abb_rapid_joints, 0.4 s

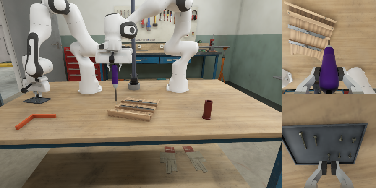R joints -31 18 -22 157 45 9 102, 215 -680 790, -2 1 -100, -32 -95 0, 9. L joints 13 14 42 117 -12 52 61, 408 -108 1008, 0 -1 -100, -1 -100 1, 33. Camera 1343 5 1186, -94 4 -33, 4 100 0
T_ROB_R: MoveAbsJ [-30.7,18.4,-22.0,157.5,45.4,9.0,101.6], vmax, fine, tool0;
T_ROB_R: g_MoveTo 8.7;
T_ROB_L: MoveAbsJ [13.4,14.5,41.6,117.4,-11.7,51.6,60.9], vmax, fine, tool0;
T_ROB_L: g_MoveTo 33.2;

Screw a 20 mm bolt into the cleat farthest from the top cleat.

T_ROB_R: MoveAbsJ [-34.8,21.1,-17.2,156.0,50.2,7.5,98.1], vmax, fine, tool0;
T_ROB_R: g_MoveTo 9.3;
T_ROB_L: MoveAbsJ [13.7,15.1,41.2,118.1,-12.3,50.4,61.3], vmax, fine, tool0;
T_ROB_L: g_MoveTo 0.1;
